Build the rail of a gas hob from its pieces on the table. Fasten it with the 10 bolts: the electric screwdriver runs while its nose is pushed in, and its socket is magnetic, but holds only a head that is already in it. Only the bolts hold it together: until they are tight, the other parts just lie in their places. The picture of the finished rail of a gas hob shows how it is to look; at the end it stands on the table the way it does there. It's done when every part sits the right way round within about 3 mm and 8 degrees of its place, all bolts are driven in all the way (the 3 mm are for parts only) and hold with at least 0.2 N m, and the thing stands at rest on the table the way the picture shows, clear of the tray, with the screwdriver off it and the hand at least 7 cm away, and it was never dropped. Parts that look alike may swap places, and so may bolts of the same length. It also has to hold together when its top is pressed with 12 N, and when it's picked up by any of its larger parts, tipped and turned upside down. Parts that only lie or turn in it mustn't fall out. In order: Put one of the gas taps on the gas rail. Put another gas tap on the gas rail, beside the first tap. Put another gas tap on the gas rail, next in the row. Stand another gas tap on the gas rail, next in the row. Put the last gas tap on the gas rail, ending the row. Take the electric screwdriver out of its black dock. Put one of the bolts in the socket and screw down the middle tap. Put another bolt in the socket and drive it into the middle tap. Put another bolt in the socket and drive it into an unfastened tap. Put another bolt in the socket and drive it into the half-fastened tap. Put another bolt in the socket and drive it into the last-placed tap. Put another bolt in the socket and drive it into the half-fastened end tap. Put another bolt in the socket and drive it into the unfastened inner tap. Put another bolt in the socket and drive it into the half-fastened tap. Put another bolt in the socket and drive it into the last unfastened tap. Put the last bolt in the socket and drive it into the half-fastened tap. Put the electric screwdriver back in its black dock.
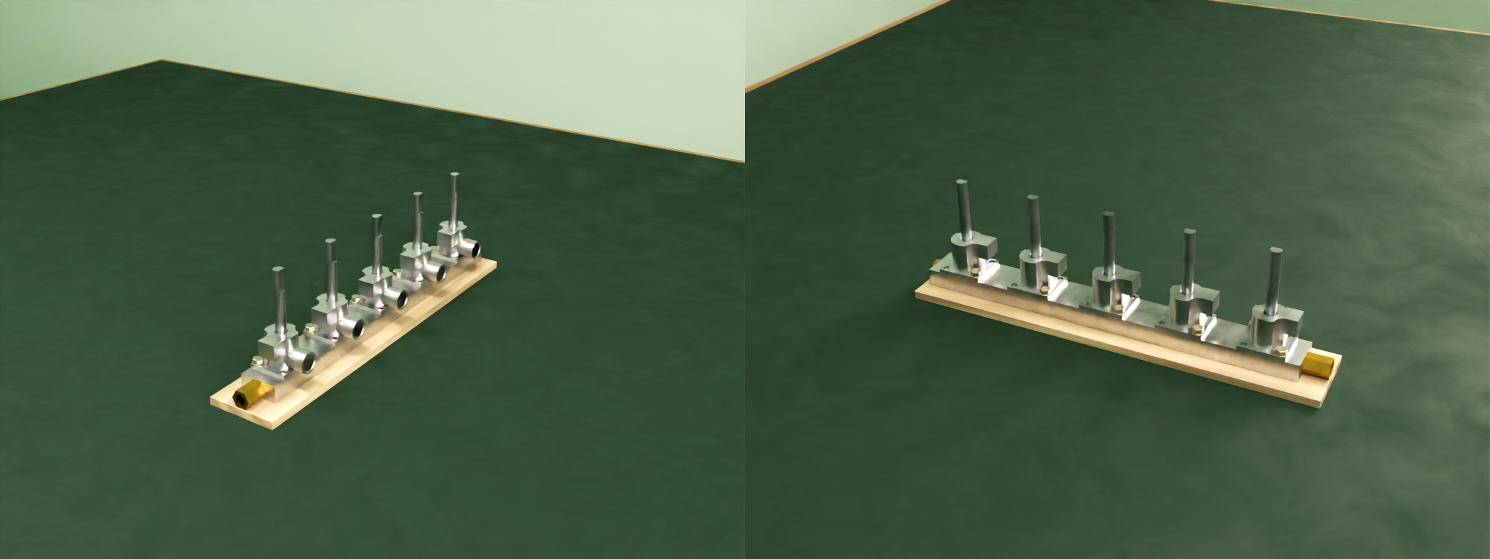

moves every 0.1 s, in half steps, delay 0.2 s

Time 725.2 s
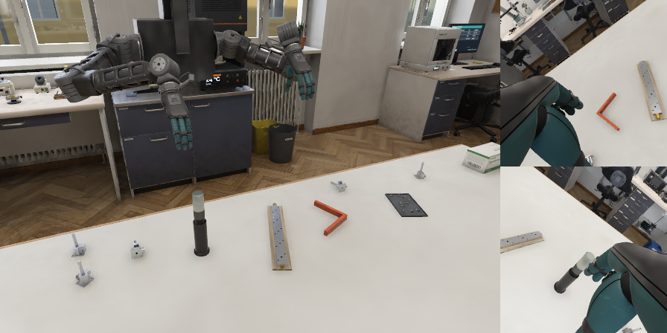C528 R453596487500600500541500409096t515488623i521606624m504606625r487607622e355566530 L547574547500600500458500591096t515512623i521394624m504394625r487393622e558571645

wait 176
Li499500500m500507500r500502500
Li497500500m500533494r500520501
Li495500500m501555473r501551487
Li495500500m502550457r502562457
Lm502527461r502542447
Lr502515463
Lm500502493r501501487
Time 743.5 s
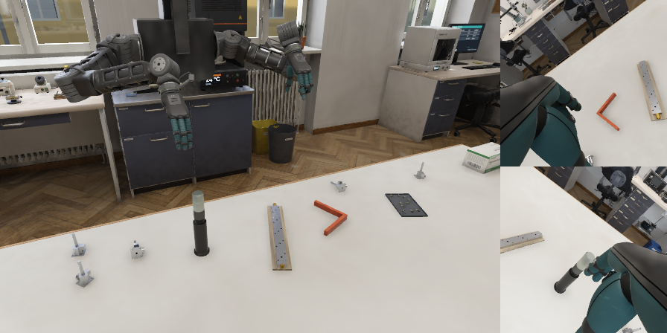C528 R453596487500600500541500409096t515488623i521606624m504606625r487607622e355566530 L547574547500600500458500591073t515512623i516395624m505453591r489455594e558571645

Lm500501494r500500495
Lr500499496
Lm500500497
B501500499
B507500492
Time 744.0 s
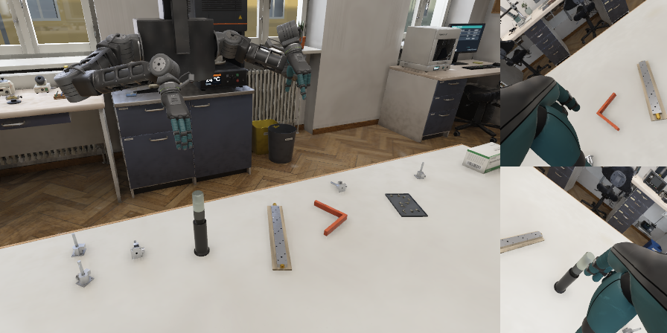C528 R453596487500600500541500409096t515488623i521606624m504606625r487607622e355566530 L547574547500600500458500591072t515512623i515395624m506457574r490460567e558571645

B517500478
B529500463
B540501451
B549502441
B555504433
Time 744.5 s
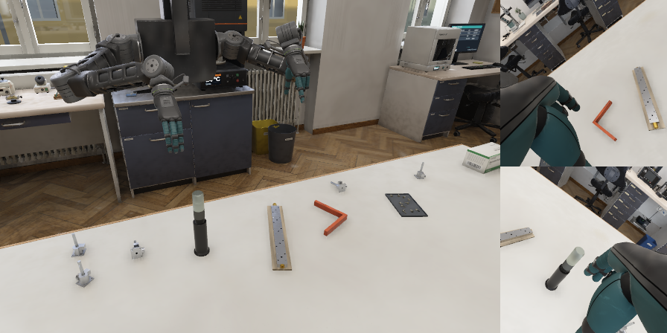C528 R444596478500600500534500406096t515488623i521606624m504606625r487607622e349566527 L543575529500600500466500594072t515512623i515395624m506456574r490460566e562571622

B559508428
B559512426
B557515427
B553516432
B546516440
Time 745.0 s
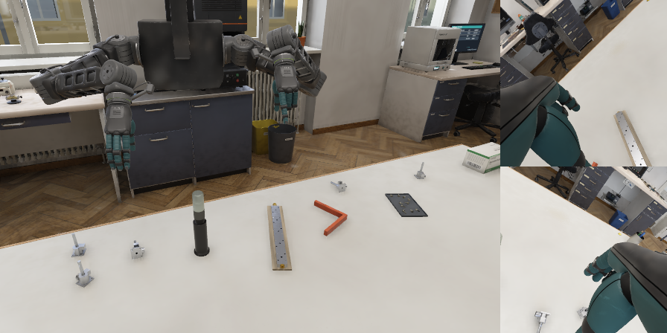C528 R416596449500600500508500400096t515488623i521606624m504606625r487607622e336566523 L524574474500600500491500600072t515512623i515395624m506456574r490460566e567571557

B537516450
B527513462
B517509476
B507504490
hold
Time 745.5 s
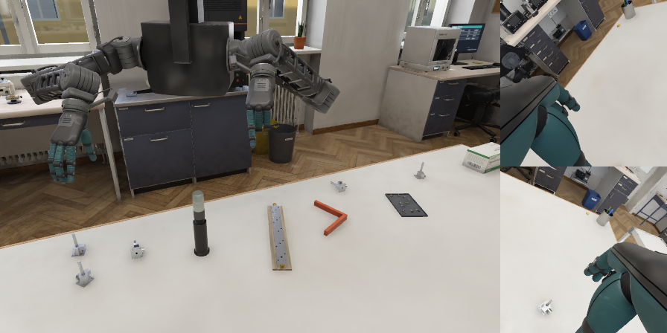C528 R394596435500600500489500401096t515488623i521606624m504606625r487607622e332566523 L505574438500600500511500599072t515512623i515395624m506456574r490460566e565571518

hold
hold
hold
hold
hold
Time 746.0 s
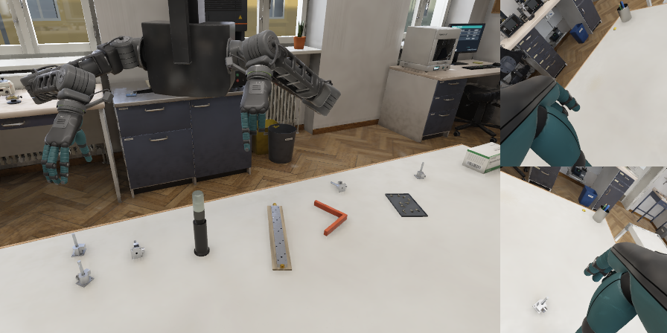C528 R394596436500600500488500401096t515488623i521606624m504606625r487607622e332566523 L505574438500600500511500599072t515512623i515395624m506456574r490460566e565571518

hold
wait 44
R498500501499502498500 L496502500499502498500t500492502i500514502
R497502502500506493500 L483508503497506495500t500488502i500517502
R491504505504514486500 L465520507493510492500t500489501i500515501
R485504511505526476500 L441536509489516485500t500489500i500511500
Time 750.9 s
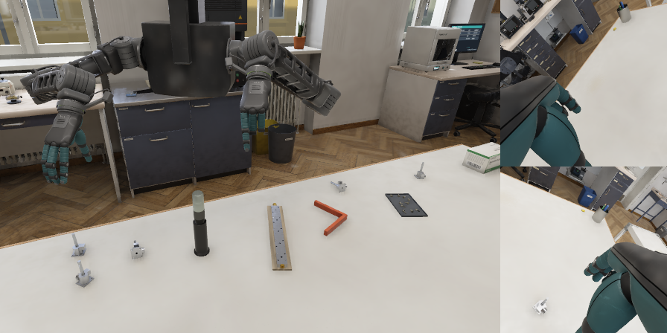C528 R394596436502600500486500401096t515488623i521606624m504606625r487607622e331566523 L504575438502600499513501599059t515505625i515407626m506456574r490460566e564571517

R483506514504534467500 L423550510486522480500t500491500i500511500
R479506516504538463500 L411558514484528479500t500490500i500511500
R479506516505540460500 L410564515484528479500t500490500i500511500
R481508515506540462500 L413568513484526479500t500491500i500505500
R482508517506542462500 L415570512483526478500t500491500i500506500
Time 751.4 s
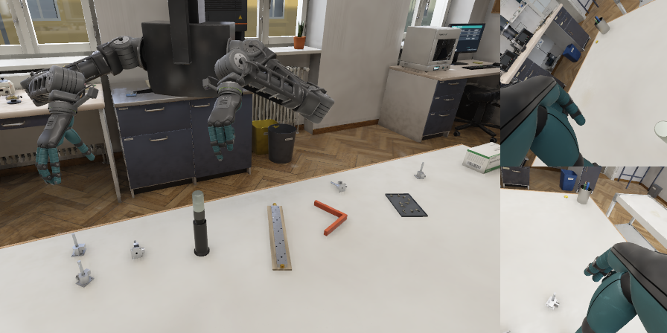C528 R390597439531595499459512410096t515488623i521606624m504606625r487607622e326570530 L484588441517597484534509594035t515490625i515424626m506456574r490460566e557578513

R482508517507542464500 L417570513483526478500t500491500i500505500
R483508519509542463500 L420570514484526479500t500500499i500503499
R483508519509542463500 L421574516485526481500t501489498i502514497m500500498r500500498
R484508521508544465500 L422576517485526481500t502478494i503524493m500500497r500500497e460526491
R482508522508544465500 L423576515485526478500t502471492i503527490m500500497r500500497
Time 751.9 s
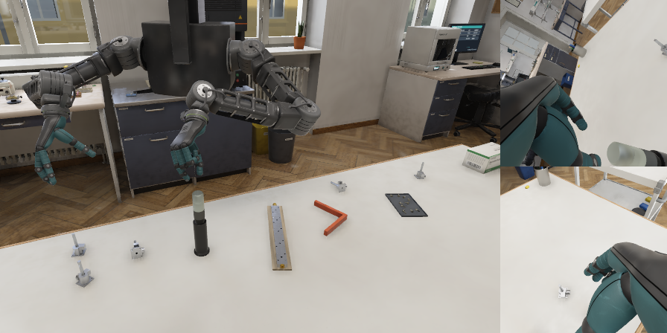C528 R386599444561577484434539436096t515488623i521606624m504606625r487607622e321575539 L460609444530588462560513579015t516476624i516437624m506457573r490459565e546587510

R483508519510544464500 L426574508484526479500t499505502i498489503m501500500r500500499
R483508519511544466500 L425574511485526481500t498514504m500500502r500500503
R487510521511544466500 L426574515485524481500
R487510521511544466500 L425576518485524481500m500500502
R486508520512544468500 L427578517486524480500t500501500i500498500m500500501
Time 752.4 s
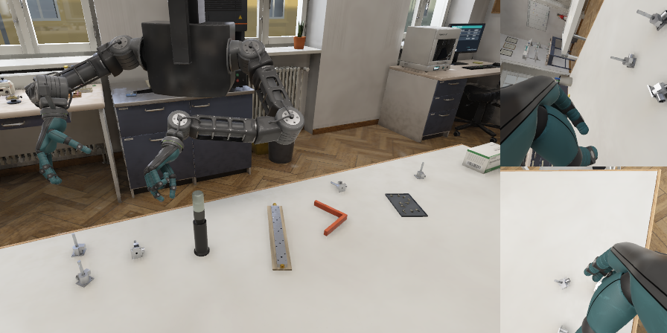C528 R383600448572560464430563466096t515488623i521606624m504606625r487607622e317578548 L442627446535576445577511563015t515475624i515433626m506456573r490460566e533595508

R486506520512544468500 L431580512486524480500e446518499
R487506521512544468500 L437582511486524483500
R487506521513544467500e494510529 L443580510487522485500
R489508520513546467500 L450574510489518485500
R490510519514546469500 L460554507491514489500
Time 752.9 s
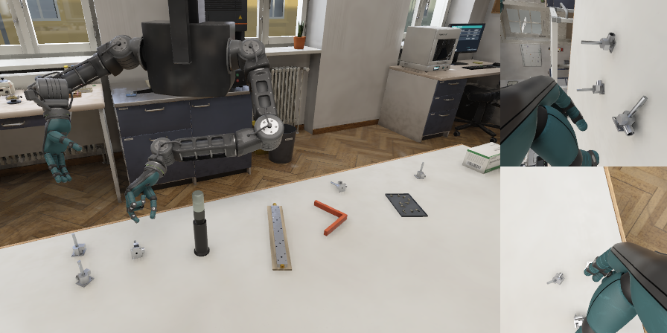C528 R379602453567543440446584500096t515488623i521606624m504606625r487607622e314580556 L424648449533561428590503544017t515476624i515431626m506456574r490459566e518601509

R490508519513546470500 L471534503494508494500
R490506519513544470500 L487516501499504498500
R489506518515544470500
R490506519515546470500
R490506519515546470500
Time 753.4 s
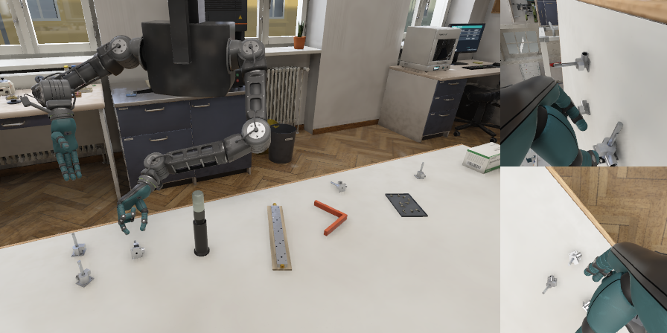C528 R375603458548535420479594528096t515488623i521606624m504606625r487607622e313582562 L418656450531556423593500537017t515476624i515431626m506456574r490459566e512603510

R489504520515546470500
R489504518515546470500
R491506517515546470500
R491506517515546470500
R490504515515546470500
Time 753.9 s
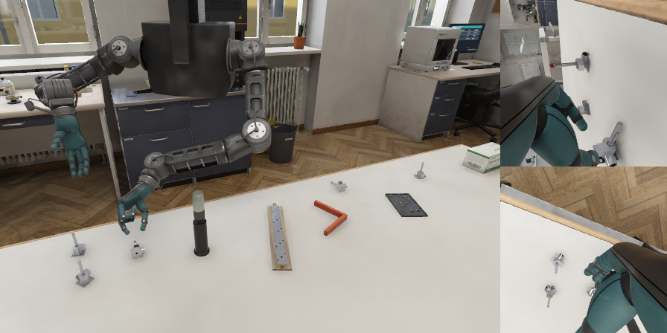C528 R372605462520537410520589541096t515488623i521606624m504606625r487607622e312583567 L418656450531556424593500537017t515476624i515431626m506456574r490459566e512603510

R488502516515546470500
R489502518518546471500
R489502518518544471500
R488502516518544471500
R487502517516546472500
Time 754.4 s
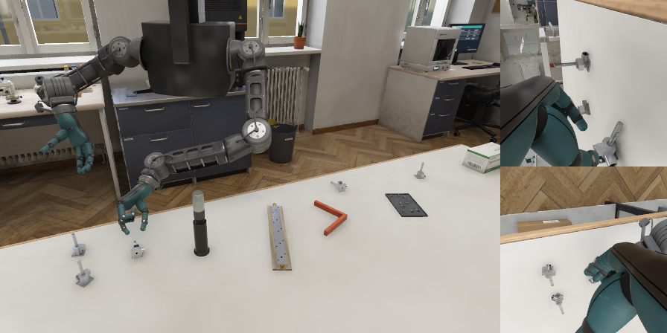C528 R368606467494549413560571536096t515488623i521606624m504606625r487607622e312585570 L418656450531556424593500537017t515476624i515431626m506456574r490459566e512603510

R487502517516546472500
R487504514518546471500
R487504514518546471500
R487504514518546471500
R487504514518544471500
